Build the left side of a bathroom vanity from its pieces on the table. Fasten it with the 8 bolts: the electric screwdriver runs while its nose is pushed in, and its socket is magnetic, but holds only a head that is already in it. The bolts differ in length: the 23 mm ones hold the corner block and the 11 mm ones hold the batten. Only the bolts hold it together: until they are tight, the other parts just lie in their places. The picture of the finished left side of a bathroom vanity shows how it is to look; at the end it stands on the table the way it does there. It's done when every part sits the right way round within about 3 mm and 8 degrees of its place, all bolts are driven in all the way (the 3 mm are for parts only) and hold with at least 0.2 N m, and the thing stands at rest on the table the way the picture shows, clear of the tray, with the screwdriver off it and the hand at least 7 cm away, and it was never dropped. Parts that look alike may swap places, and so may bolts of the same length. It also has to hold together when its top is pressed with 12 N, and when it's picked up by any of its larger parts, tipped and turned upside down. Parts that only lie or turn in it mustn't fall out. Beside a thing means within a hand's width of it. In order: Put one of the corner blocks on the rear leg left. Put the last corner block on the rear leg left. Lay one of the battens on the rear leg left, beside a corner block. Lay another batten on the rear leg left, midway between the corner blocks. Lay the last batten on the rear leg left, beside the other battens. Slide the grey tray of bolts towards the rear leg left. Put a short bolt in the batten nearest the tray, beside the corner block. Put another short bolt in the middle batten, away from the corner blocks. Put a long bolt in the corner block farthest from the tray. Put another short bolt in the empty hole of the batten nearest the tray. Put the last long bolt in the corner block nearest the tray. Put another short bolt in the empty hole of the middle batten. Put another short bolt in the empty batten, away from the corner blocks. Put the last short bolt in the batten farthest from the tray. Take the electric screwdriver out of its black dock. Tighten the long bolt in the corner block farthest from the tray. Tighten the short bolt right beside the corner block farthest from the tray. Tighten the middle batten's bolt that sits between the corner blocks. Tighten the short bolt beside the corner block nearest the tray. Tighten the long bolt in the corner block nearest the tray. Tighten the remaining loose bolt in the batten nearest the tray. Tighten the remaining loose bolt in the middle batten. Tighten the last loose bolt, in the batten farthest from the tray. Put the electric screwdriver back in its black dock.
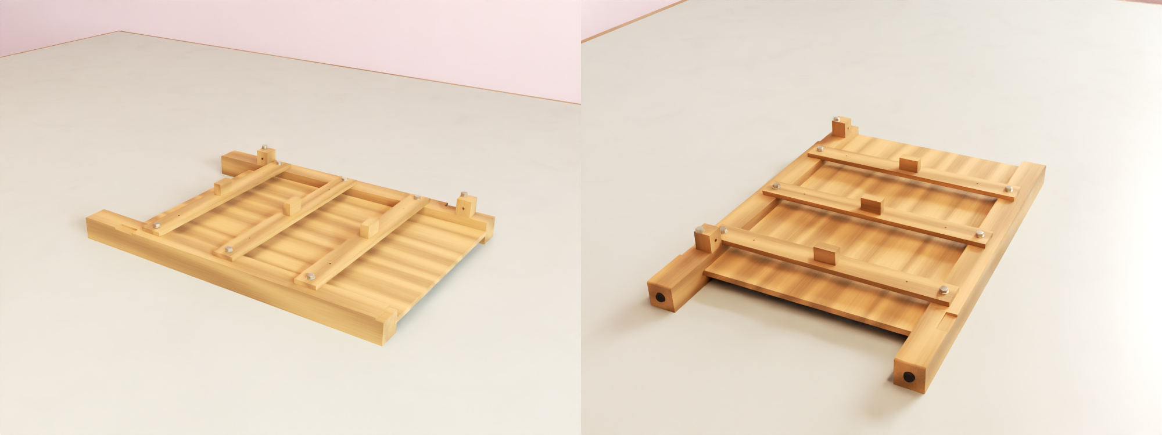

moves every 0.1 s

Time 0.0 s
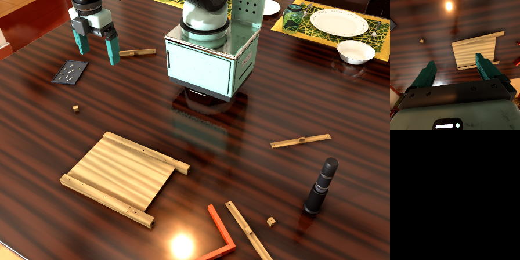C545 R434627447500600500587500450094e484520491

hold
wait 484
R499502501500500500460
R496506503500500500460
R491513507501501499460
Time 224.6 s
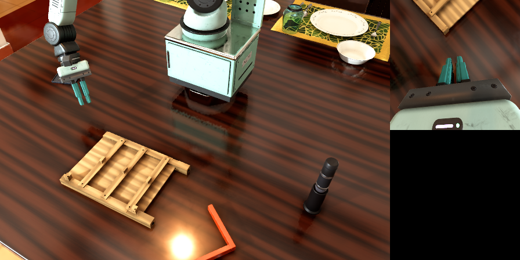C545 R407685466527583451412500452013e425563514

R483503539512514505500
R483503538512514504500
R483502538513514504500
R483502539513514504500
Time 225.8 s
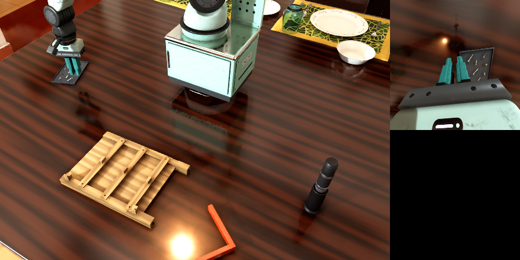C545 R385691517500600497401501512013e425563504

R492519517503503500500
R497515507
R500511502
R500506500
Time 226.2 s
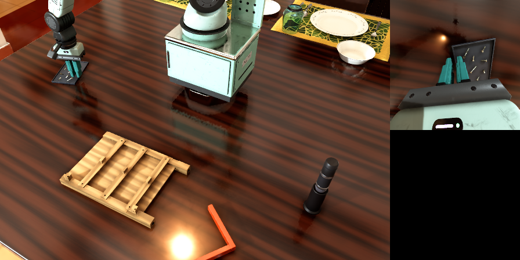C545 R383697522500600499401501515013e422569505

R500504500
hold
hold
hold
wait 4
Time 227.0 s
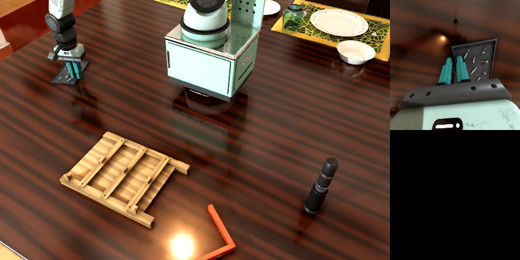C545 R383698522500600499401500515013e422570505

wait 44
R500501500
R500503500
R501504500
R501505500
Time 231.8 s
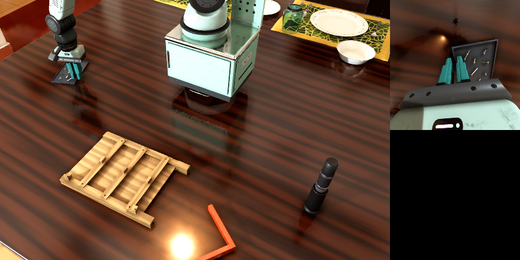C545 R383700522500600499401500515013e422571505

R500505500
R500504500
R500502500
R500502500
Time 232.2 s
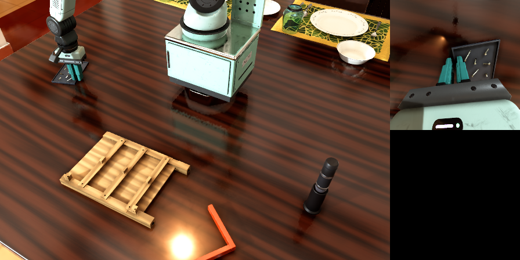C545 R383701522500600499401500515013e421572506

R500501500500500500487
hold
hold
hold
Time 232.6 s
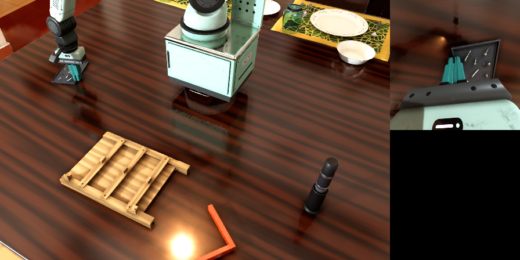C545 R383701522500600499401500515003e421572506

hold
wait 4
Re500502492
hold
hold
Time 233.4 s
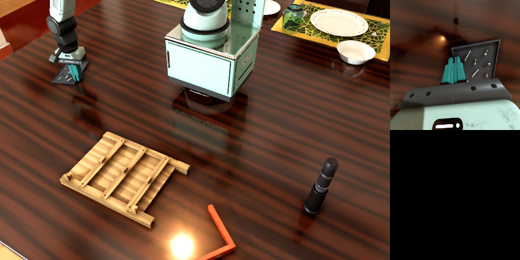C545 R383701522500600499401500515003e421573504

R501500499
R502501498
R504501495
R507501491
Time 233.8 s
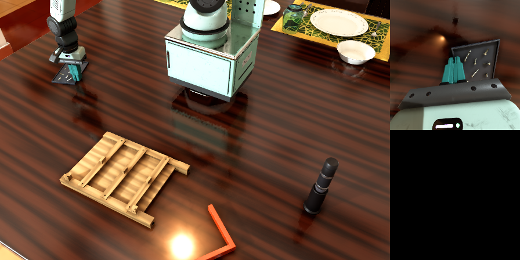C545 R383701522499600500401499515003e421572504

R512501487
R514501484
R518501480
R520501476
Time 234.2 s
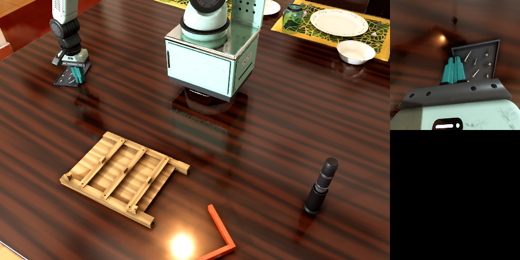C545 R386701519499600500401499515003e422570501

R522501474
R523501474
R524501473
R524501472
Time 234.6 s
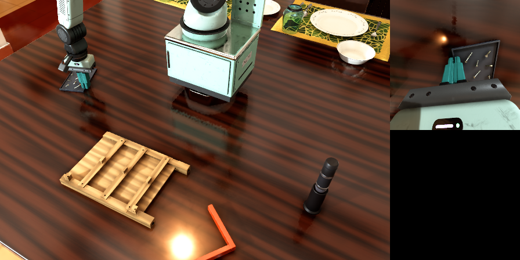C545 R394701510499600501401499515003e424567497

R525498472
R525498472
R522498475
R520499476
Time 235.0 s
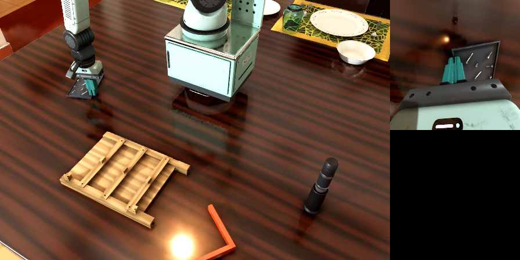C545 R404701499500600500401500515003e427564492

R520499477
R519498477
R520498477
R521498477
